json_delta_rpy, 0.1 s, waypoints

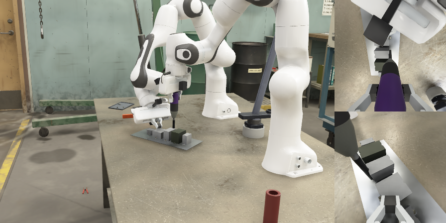R 445 -73 812, -17 80 -57, 98 20 -2, 0. L 383 -23 951, 1 0 -100, -75 -66 0, 37. Camera 793 1524 1346, -23 -93 -27, -97 23 1

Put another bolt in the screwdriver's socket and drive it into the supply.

{"right": {"position": {"x": -0.8, "y": 0.2, "z": -2.9}, "rotation": {"roll": -0.2, "pitch": 0.2, "yaw": 0.0}}, "left": {"position": {"x": -1.2, "y": 1.2, "z": -2.2}, "rotation": {"roll": 0.0, "pitch": 0.0, "yaw": 0.1}, "grip": 0.00}}
